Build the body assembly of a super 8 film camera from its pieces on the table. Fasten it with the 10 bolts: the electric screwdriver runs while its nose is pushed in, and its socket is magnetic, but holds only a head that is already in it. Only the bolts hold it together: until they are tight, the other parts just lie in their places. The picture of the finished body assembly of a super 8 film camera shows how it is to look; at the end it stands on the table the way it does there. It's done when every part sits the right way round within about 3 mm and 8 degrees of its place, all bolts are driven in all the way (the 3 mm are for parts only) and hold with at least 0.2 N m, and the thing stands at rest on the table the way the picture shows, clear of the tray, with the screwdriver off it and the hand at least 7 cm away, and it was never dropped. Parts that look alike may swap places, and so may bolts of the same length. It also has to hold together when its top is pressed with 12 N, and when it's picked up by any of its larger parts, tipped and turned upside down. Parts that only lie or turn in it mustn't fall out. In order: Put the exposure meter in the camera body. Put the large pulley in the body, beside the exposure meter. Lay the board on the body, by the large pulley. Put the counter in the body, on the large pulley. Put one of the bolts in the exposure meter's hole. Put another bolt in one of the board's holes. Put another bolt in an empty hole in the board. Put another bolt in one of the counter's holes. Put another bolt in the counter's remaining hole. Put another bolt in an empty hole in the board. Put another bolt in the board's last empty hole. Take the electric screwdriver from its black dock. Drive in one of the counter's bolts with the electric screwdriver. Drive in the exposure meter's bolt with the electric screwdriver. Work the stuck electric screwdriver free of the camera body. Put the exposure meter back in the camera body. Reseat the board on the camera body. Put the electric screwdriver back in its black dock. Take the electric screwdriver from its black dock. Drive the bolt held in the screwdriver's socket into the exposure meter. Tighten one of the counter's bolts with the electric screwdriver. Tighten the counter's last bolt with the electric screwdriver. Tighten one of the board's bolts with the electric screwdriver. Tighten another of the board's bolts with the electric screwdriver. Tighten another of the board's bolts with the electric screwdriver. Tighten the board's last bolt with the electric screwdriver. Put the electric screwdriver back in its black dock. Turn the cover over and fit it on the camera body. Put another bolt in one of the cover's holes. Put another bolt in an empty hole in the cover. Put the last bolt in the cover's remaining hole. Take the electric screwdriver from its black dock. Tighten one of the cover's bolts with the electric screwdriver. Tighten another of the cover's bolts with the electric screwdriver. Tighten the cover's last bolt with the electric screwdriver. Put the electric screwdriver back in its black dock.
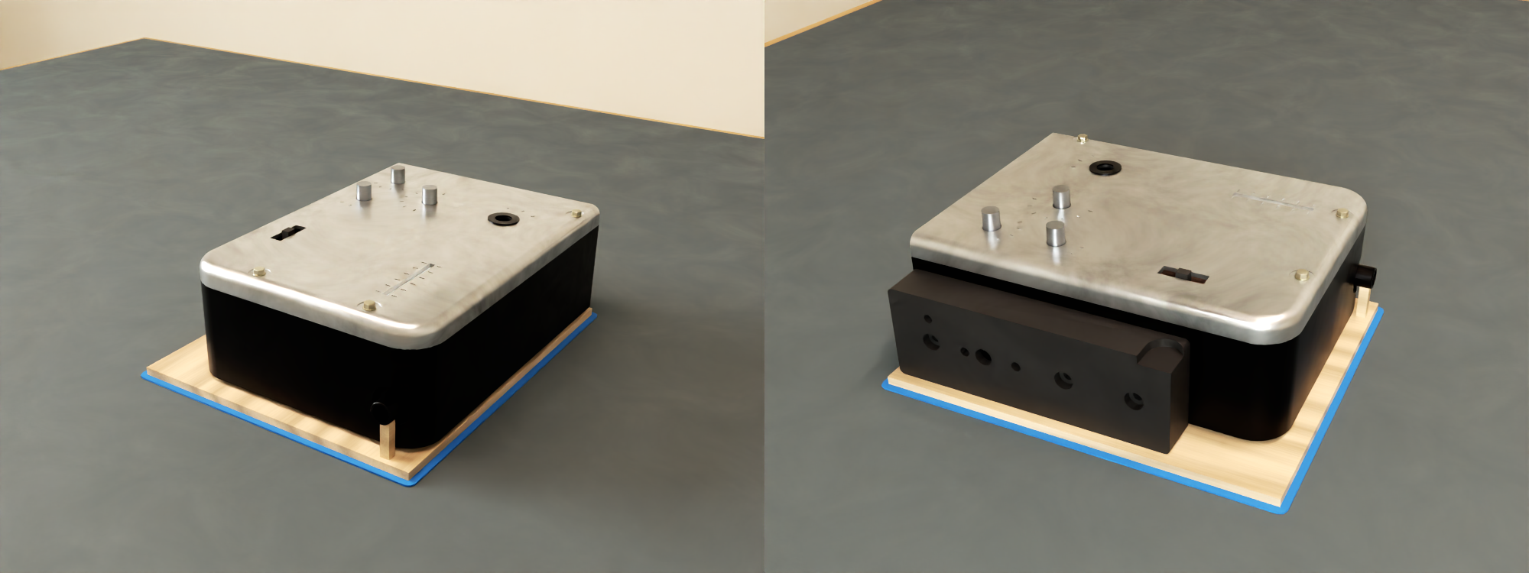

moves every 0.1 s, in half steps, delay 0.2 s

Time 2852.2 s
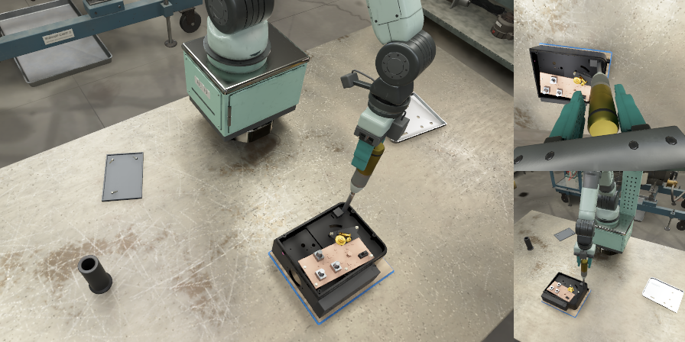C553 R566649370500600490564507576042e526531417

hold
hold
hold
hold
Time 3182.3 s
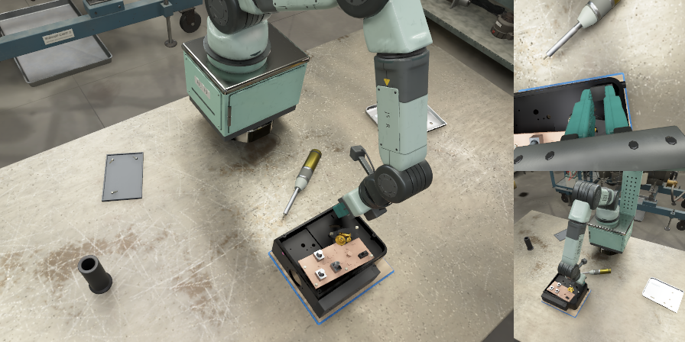C553 R563687364482594528584500555018e549566389

hold
hold
hold
hold
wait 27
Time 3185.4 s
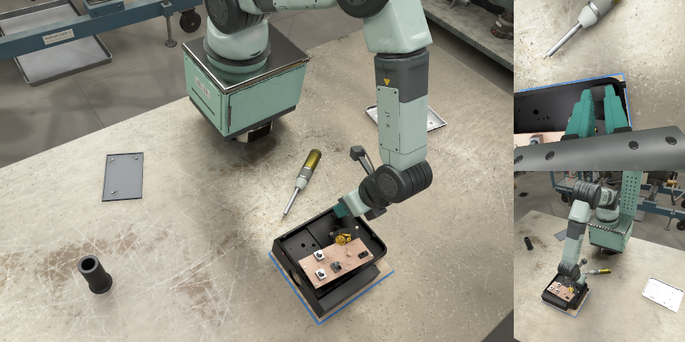C553 R563687364482594528584500555018e549566389

hold
hold
hold
hold
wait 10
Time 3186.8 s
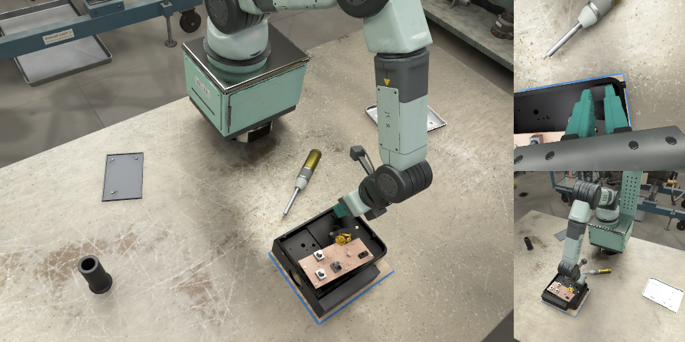C553 R563687364482594528584500555018e549566389

hold
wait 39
R500502500
hold
R500502500
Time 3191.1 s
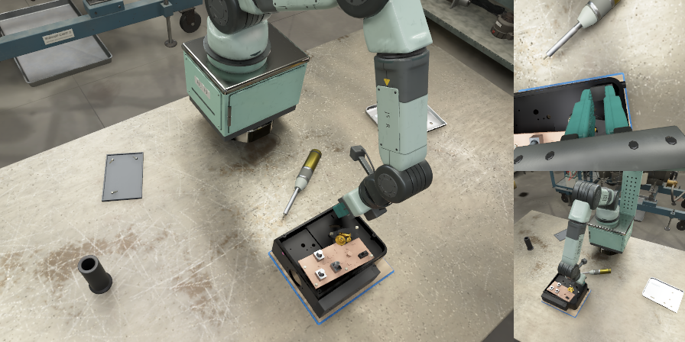C553 R563687364482594528584500555018e549566389

R500504500
R500504500497502499500
R500504500
R500506500500500500500
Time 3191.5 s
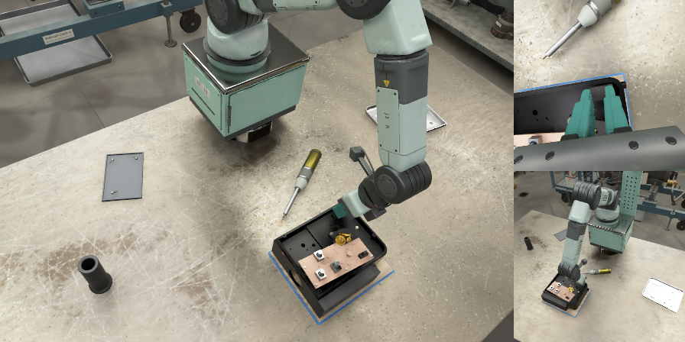C553 R563687364482594528584500555018e549566388

R500508500
R500508500
R500506500
R500506500
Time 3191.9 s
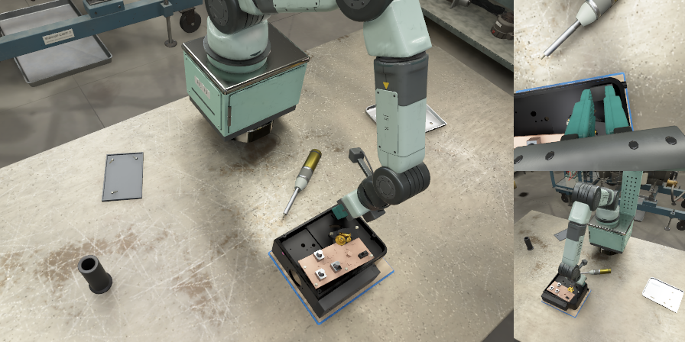C553 R563689364482594528584500554018e549567388

R500508500
R500508500
R500508500
R500506500
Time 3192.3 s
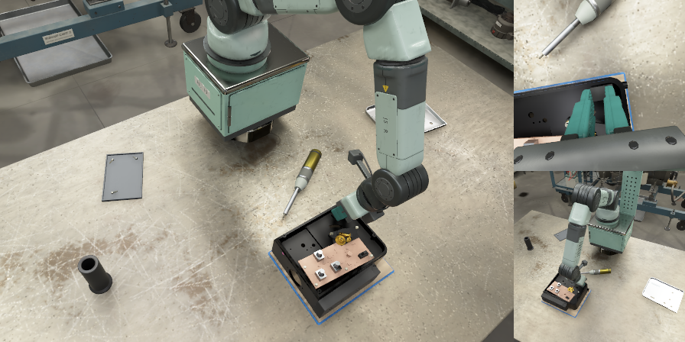C553 R563690364482594528584500554018e550568387

R500506500
R500506500
R500504500
hold
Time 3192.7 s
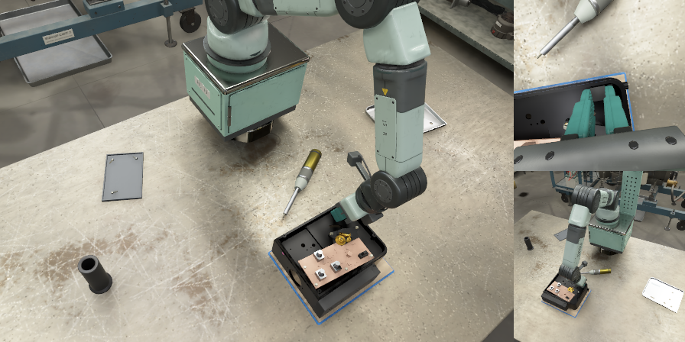C553 R563692364482594528584500554018e550569387

hold
hold
hold
hold
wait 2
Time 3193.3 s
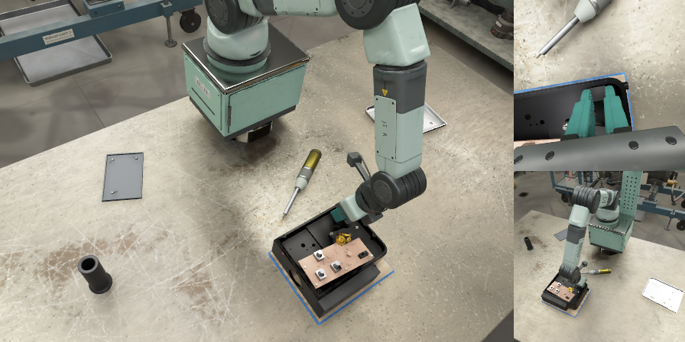C553 R563692364482594528584500554018e550569387

hold
hold
hold
hold
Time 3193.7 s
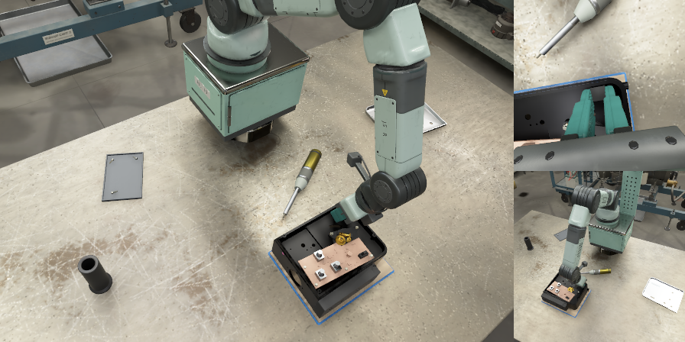C553 R563692364482594528584500554018e550569387

hold
hold
R500502500500500500514
R500502500500500500505
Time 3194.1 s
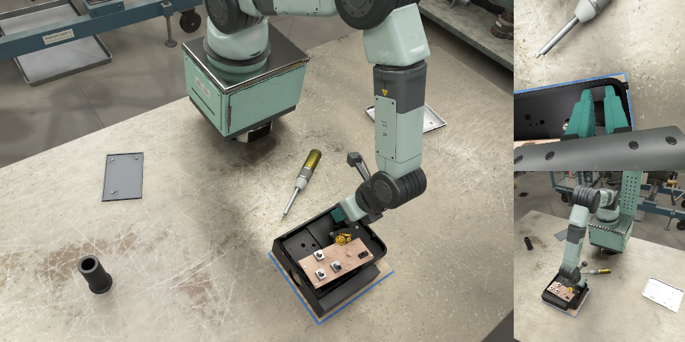C553 R563692364482594528584500554018e550569387

hold
hold
hold
hold
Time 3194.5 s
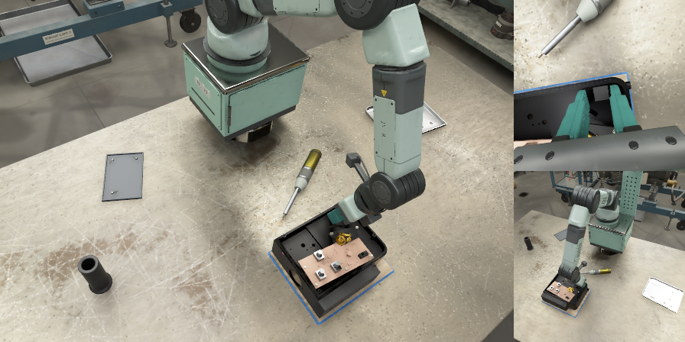C553 R563692363482594528584500554024e550569387

hold
hold
hold
hold
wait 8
